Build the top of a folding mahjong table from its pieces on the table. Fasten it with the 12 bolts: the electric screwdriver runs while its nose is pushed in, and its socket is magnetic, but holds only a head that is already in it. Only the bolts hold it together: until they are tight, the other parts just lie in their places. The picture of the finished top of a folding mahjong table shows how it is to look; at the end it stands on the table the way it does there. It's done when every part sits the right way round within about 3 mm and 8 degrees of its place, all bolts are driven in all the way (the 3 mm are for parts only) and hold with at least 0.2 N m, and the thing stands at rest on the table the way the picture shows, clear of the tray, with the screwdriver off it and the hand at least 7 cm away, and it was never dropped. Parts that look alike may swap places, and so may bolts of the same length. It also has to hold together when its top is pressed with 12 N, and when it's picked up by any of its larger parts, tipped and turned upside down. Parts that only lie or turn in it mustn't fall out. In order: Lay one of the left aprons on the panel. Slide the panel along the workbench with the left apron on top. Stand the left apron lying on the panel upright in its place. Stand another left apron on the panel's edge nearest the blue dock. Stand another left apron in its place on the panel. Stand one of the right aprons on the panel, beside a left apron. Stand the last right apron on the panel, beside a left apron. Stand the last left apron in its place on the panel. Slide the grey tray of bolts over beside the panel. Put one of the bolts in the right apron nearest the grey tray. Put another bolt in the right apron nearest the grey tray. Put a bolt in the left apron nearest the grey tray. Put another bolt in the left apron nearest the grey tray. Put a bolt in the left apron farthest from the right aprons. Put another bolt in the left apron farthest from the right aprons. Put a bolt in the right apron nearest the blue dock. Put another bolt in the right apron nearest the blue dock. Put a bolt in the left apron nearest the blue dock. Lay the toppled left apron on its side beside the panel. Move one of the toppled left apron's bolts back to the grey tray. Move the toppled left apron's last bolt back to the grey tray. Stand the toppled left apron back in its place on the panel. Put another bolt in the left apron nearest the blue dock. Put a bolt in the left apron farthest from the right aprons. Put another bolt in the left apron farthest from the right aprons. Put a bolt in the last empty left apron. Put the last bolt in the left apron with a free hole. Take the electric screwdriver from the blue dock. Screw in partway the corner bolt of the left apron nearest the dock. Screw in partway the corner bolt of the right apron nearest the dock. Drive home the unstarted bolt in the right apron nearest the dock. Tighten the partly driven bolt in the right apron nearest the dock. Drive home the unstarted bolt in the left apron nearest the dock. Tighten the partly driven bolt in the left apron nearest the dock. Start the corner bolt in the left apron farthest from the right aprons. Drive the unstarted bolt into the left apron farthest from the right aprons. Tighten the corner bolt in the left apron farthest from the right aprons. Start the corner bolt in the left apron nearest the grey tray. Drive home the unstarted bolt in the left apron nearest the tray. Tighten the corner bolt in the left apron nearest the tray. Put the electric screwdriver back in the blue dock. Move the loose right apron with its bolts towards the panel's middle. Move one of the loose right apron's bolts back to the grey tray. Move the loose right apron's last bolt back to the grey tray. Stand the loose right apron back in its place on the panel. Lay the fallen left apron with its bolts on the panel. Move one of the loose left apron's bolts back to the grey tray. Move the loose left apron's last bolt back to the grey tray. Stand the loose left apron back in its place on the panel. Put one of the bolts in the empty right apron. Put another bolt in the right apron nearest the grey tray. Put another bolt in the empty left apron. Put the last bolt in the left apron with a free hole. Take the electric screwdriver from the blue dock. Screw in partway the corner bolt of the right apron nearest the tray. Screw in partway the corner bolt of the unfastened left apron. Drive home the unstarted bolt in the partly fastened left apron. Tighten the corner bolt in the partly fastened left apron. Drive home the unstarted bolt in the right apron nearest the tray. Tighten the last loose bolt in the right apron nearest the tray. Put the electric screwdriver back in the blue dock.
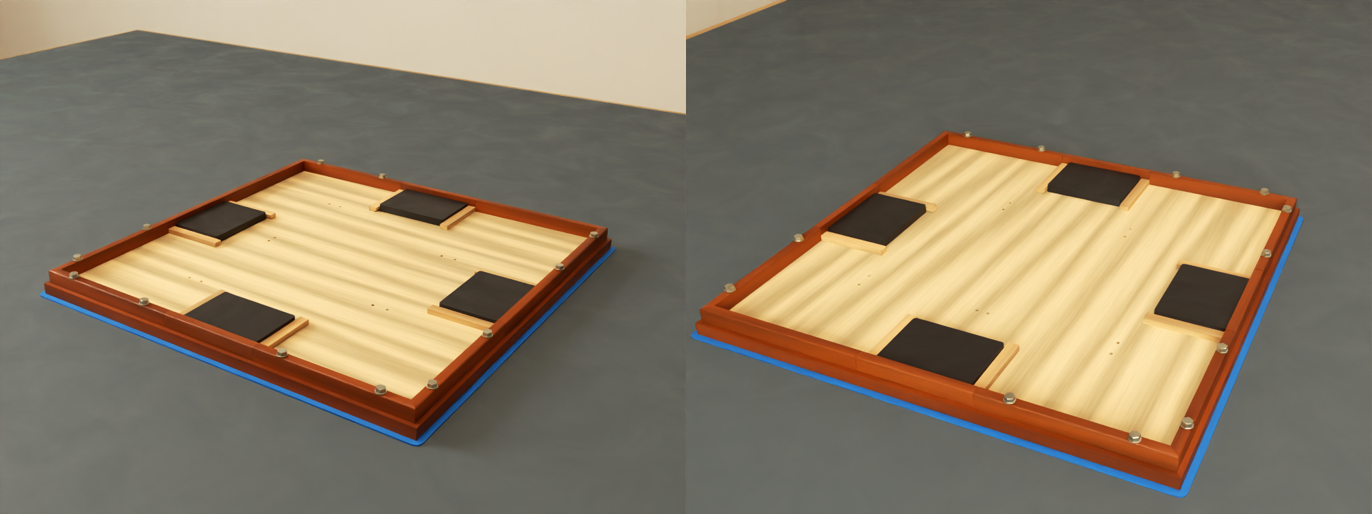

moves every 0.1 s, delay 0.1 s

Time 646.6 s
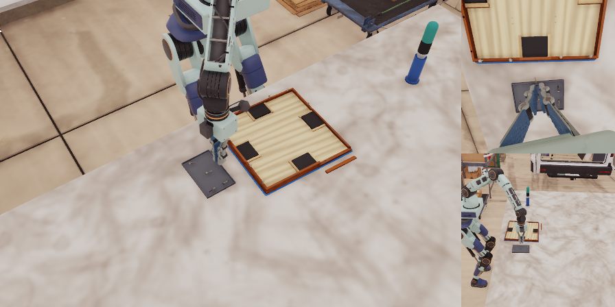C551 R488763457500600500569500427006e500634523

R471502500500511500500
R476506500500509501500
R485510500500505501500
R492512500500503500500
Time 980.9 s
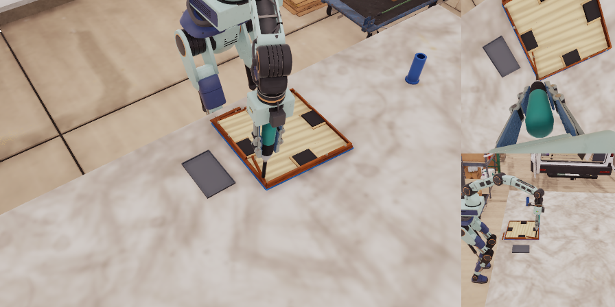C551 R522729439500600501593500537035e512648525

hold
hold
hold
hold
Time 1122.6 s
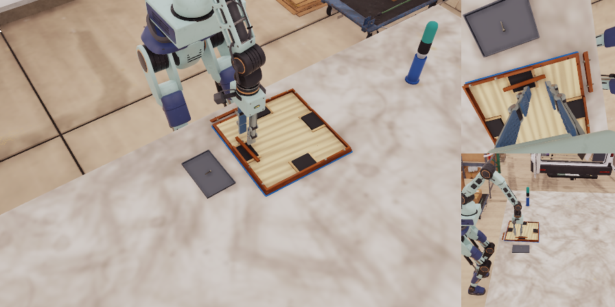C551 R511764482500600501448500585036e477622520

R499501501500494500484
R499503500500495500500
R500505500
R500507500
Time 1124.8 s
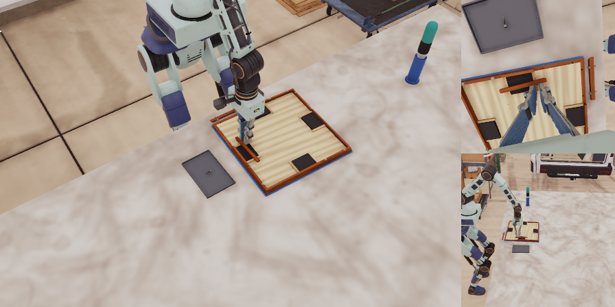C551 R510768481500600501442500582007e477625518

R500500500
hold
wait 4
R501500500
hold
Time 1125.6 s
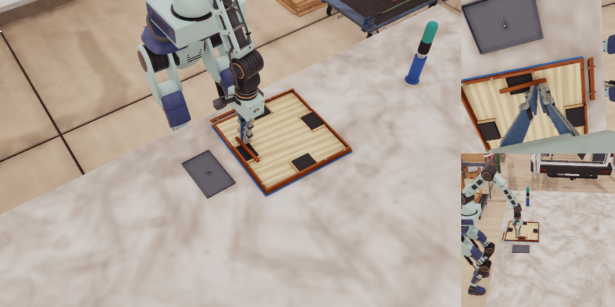C551 R510768481500600501442499582006e477625518

R502500501
R504500503
R505500504
R505500504
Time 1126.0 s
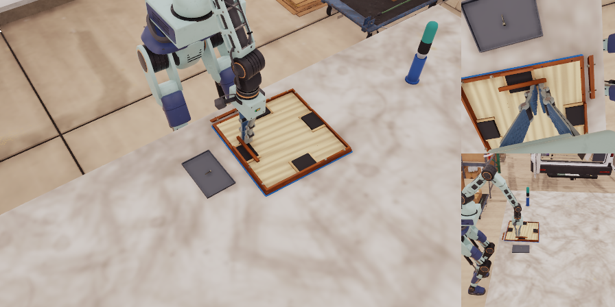C551 R511768483500600501442500582006e478625518

R505500503
R505500503
R505500503
R504500503
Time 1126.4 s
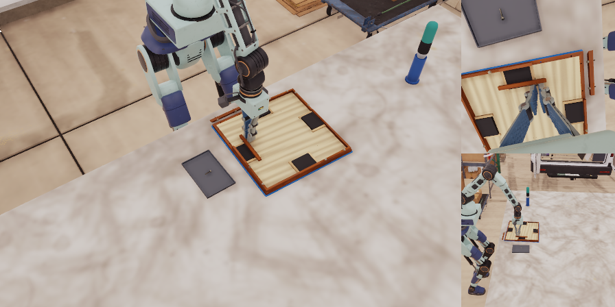C551 R513768484500600501442500582006e480624519

R502500502
R501500501
hold
hold
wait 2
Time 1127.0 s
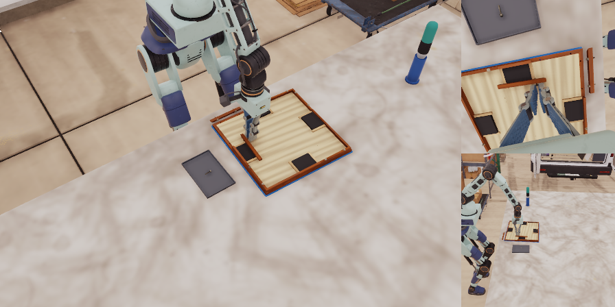C551 R514768484500600501442500582006e480624519

R500498500
R500496500
R499493499
R498490497
R494490491
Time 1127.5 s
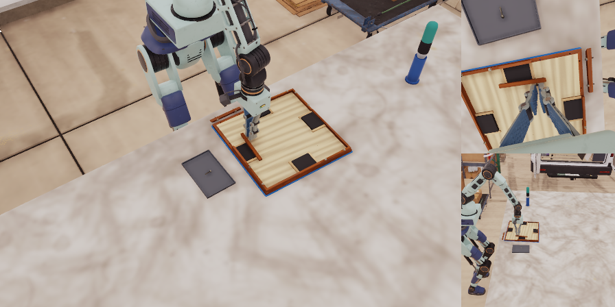C551 R514766484500600501442499582006e479623520

R489493484
R485496477
R482499473500501500500
R481500472
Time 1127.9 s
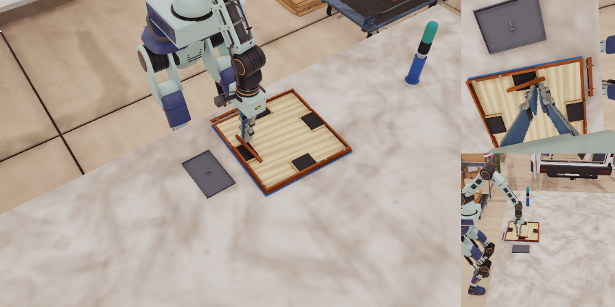C551 R509763476500600501442499582006e474624518

R481500472
R481500472
R481500470499501500500
R481500472
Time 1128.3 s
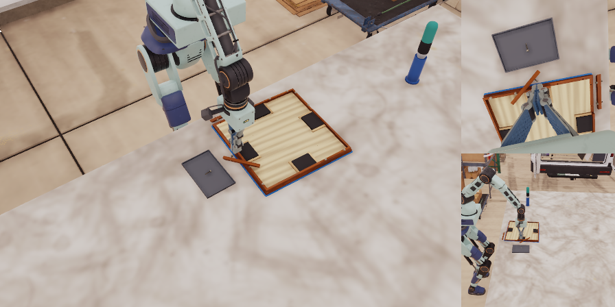C551 R500763464500600501443499582000e468629514

R482500472
R507501511500500500500
R515500523
hold
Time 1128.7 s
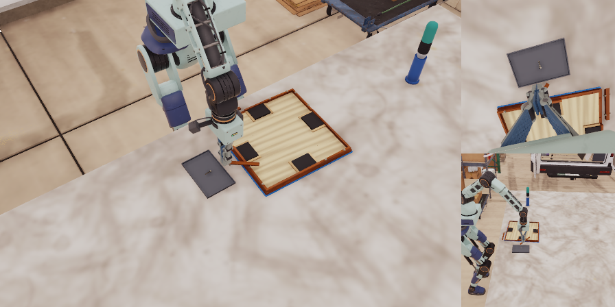C551 R499763462501600502443499582000e468629513

hold
hold
hold
hold
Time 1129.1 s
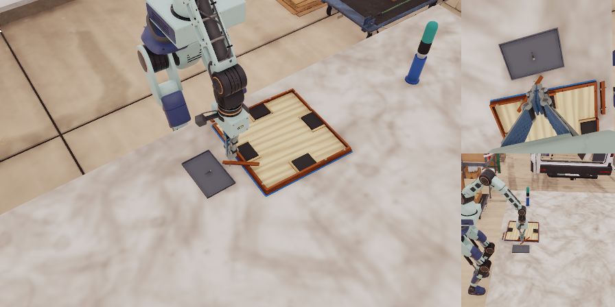C551 R499763462500600501443499582000e468629513

hold
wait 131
R500500500500500500514
R500499500500500500509
R501497500500501500517
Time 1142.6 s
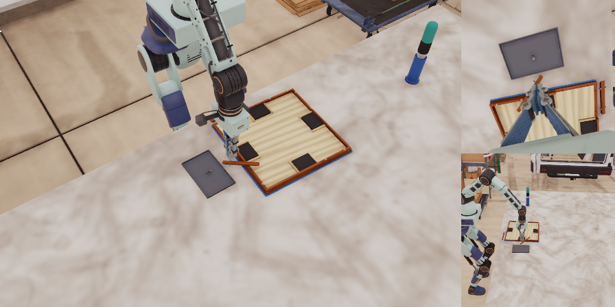C551 R499763462500600501443499582013e468629514

R504496499501505499500
R507495498502511497509
R511496496502517495500
R514497494502523494505
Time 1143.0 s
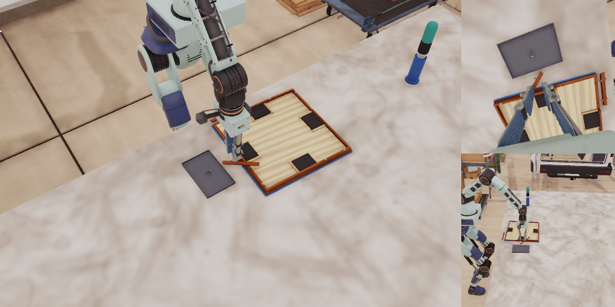C551 R501761462503600503453499588022e468629514

R516499493502526493500
R517499493502527492503
R516499493501528492500
R516499493500527492500
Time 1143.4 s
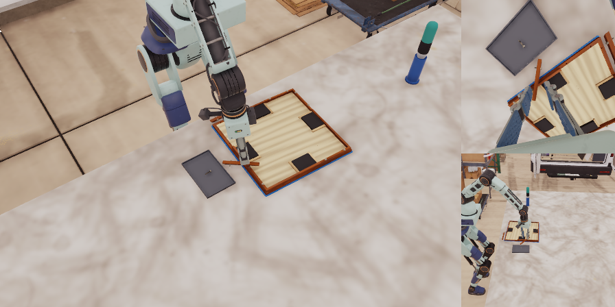C551 R509760458517599501496499600033e468630513

R515501494499523493503
R511502495499518495500
R507503497499512497500
R504503499500506498500
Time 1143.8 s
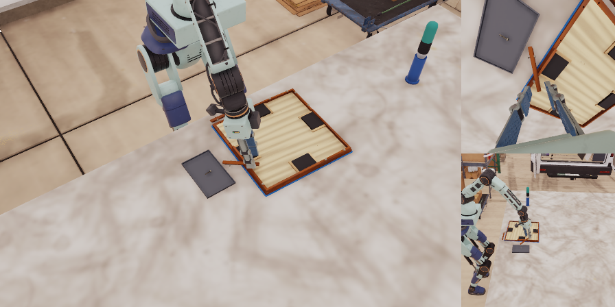C551 R514761456523597495523499597036e468629513

R502502500500502499500
hold
hold
hold
hold
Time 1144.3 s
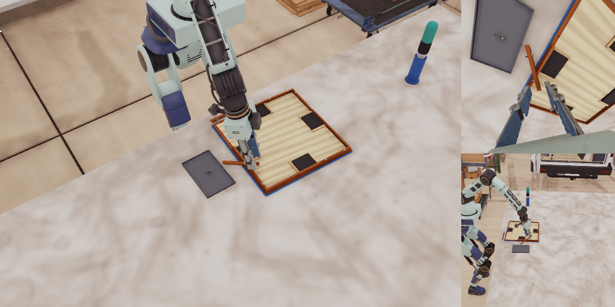C551 R515761456524597494526499597036e469630513

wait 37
R500500500500500500503
R500500499502500499500
R500500498505499498490
R500501497509498496500
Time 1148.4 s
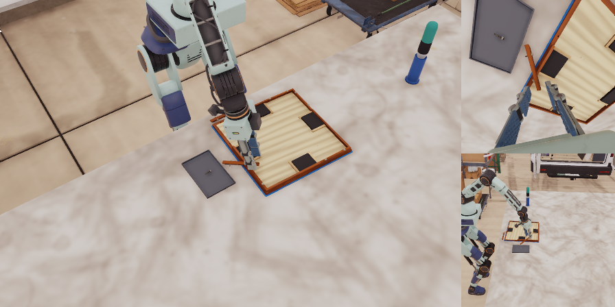C551 R515761456525597496526497597039e468630513

R500501496513497495487
R500501496514497495500
R500502497512497495496
R502504499508498497500
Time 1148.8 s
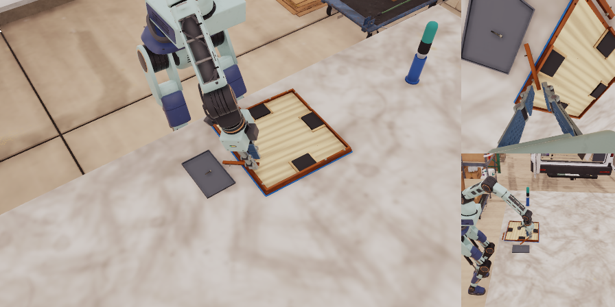C551 R515762454532593517520476595017e463642505

R502506500504499499500
R503505501
R501505501
R501504501
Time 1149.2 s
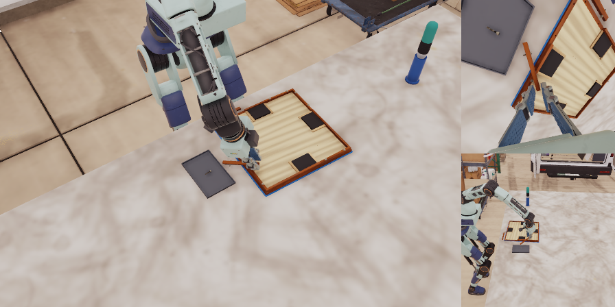C551 R516764454533592521519472594018e463646503

R501503501500500500503
R501501500500500500503
R500500500500500500503
R500500500500500500495
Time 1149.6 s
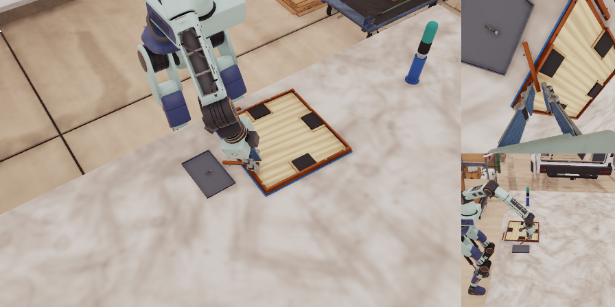C551 R516765454533592521519472594021e463646503

hold
hold
hold
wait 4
R500500500500500500485
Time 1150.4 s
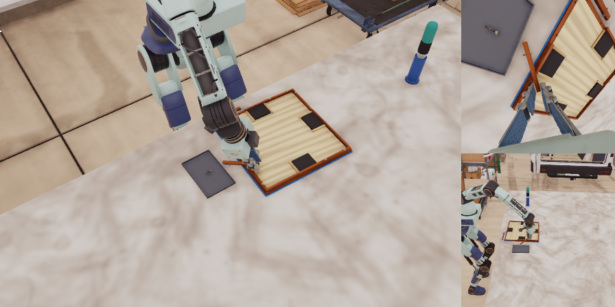C551 R516765455533592521519472594015e463646503

hold
hold
hold
hold
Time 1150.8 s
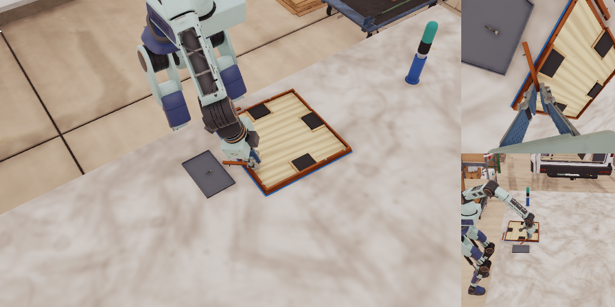C551 R516765455533592521519472594010e463646503

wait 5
R500499500
R500497500
R500493500
R500490500500501500500
R502490501499503501500
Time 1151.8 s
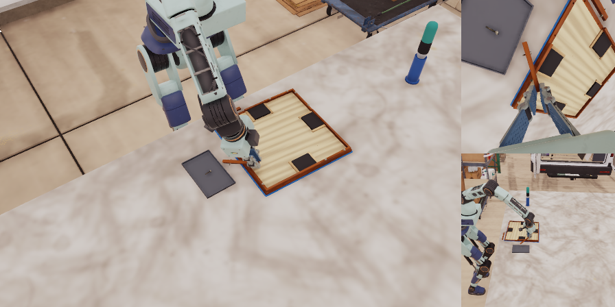C551 R516763455533592521519472594010e463645503

R504491504498505503500
R507493506496509507500
R509495508495514510500
R512498510495517513500
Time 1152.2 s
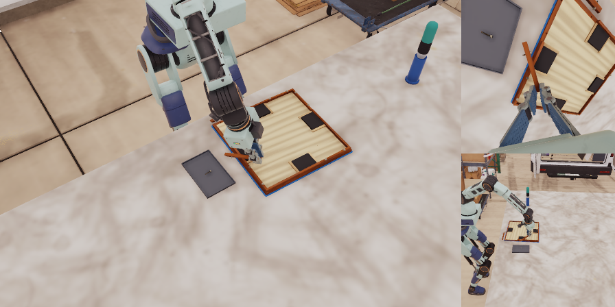C551 R518759456528595513531478593010e466638507

R512499511496518513500
R513500511497519512500
R513502511498520511500
R513504512500520509500
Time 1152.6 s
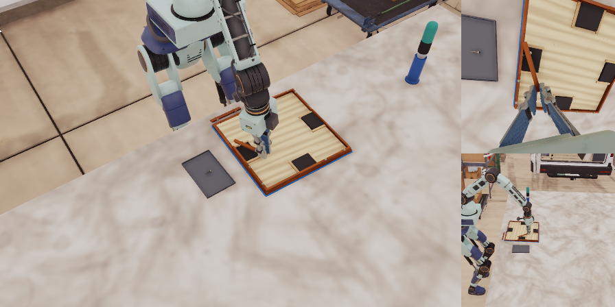C551 R524760462511599501562492578010e487629516

R513506512500520507500
R512508512500519505500
R511509510500517504500
R508510507500513503500
